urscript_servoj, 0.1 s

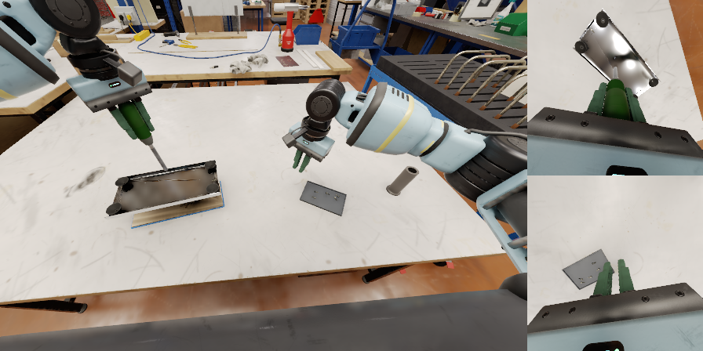R joints 107 32 -77 91 84 -91 101, 556 -142 149, 2 12 -99, 70 71 10, 12. L joints 128 40 -83 84 97 -105 89, 565 254 295, 0 0 -100, -70 72 0, 31. Torso joints 396. Base. Camera 196 -6 536, 65 -5 -76, -8 -100 0
servoj([1.8760, 0.5647, -1.3467, 1.5809, 1.4666, -1.5881, 1.7670]) # right
rq_move(227) # right
servoj([2.2396, 0.6975, -1.4432, 1.4575, 1.6897, -1.8282, 1.5550]) # left
rq_move(184) # left
set_torso([0.396])
set_base([0.000, 0.000, 0.0000])

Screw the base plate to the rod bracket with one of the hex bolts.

servoj([1.8738, 0.5091, -1.3449, 1.5554, 1.4627, -1.5630, 1.5661]) # right
servoj([2.2579, 0.7531, -1.4602, 1.4658, 1.6969, -1.8348, 1.5082]) # left
rq_move(253) # left
set_base([0.000, 0.000, -0.0002])
